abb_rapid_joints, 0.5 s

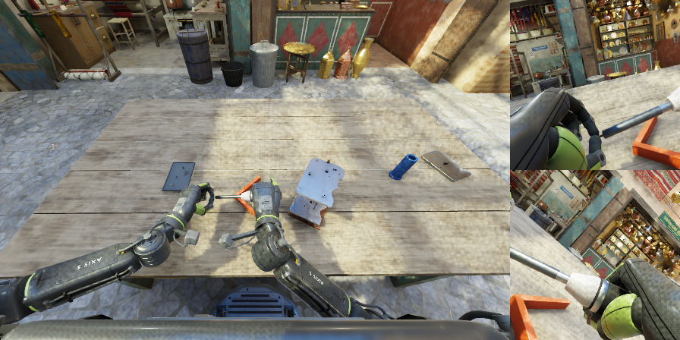R joints 3 11 -53 123 -52 -67 50, 419 -15 90, 64 -3 -77, 77 8 63, 0, tips 15 41 123, 21 47 124, 4 45 121, -12 47 122, -27 89 109. L joints 12 60 -58 130 -39 -42 115, 412 137 76, 50 -49 -71, -84 -9 -53, 0, tips 18 -39 106, 19 -52 108, 7 -45 63, -10 -43 56, -22 -42 51. Torso joints 383. Base. Head 0 50. Camera 98 2 587, 64 0 -77, 0 -100 0
T_ROB_R: MoveAbsJ [2.5,10.5,-53.3,122.9,-52.0,-67.3,50.1], vmax, fine, tool0;
T_ROB_R: g_MoveTo 0.0;
T_ROB_R: Set_thumb [14.7,41.1,122.7];
T_ROB_R: Set_index [21.0,47.3,124.4];
T_ROB_R: Set_middle [4.0,44.8,121.5];
T_ROB_R: Set_ring [-12.0,47.2,121.8];
T_ROB_R: Set_little [-27.4,89.1,109.2];
T_ROB_L: MoveAbsJ [12.2,59.8,-58.1,129.8,-38.7,-42.4,115.5], vmax, fine, tool0;
T_ROB_L: g_MoveTo 0.0;
T_ROB_L: Set_thumb [17.6,-39.0,106.1];
T_ROB_L: Set_index [19.1,-52.0,107.9];
T_ROB_L: Set_middle [6.9,-44.6,62.6];
T_ROB_L: Set_ring [-9.8,-42.7,56.3];
T_ROB_L: Set_little [-22.0,-42.1,51.2];
Set_torso [382.9];
Set_base [0.0,0.0,0.0];
Set_head [0.0,50.0];

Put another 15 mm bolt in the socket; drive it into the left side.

T_ROB_R: MoveAbsJ [2.5,10.6,-53.2,123.2,-51.5,-67.3,49.8], vmax, fine, tool0;
T_ROB_R: Set_thumb [23.5,65.9,111.6];
T_ROB_R: Set_index [18.0,22.3,109.6];
T_ROB_R: Set_middle [4.3,43.4,120.6];
T_ROB_R: Set_ring [-12.0,47.4,121.9];
T_ROB_R: Set_little [-27.2,89.2,109.5];
T_ROB_L: MoveAbsJ [12.1,59.9,-58.0,129.7,-38.9,-42.2,115.6], vmax, fine, tool0;
T_ROB_L: g_MoveTo 4.6;
T_ROB_L: Set_thumb [17.6,-32.0,106.1];
T_ROB_L: Set_index [18.0,-60.9,107.8];
T_ROB_L: Set_middle [6.4,-42.9,71.1];
T_ROB_L: Set_ring [-9.8,-40.6,62.5];
T_ROB_L: Set_little [-21.9,-40.3,55.3];
Set_base [0.0,0.1,0.0];
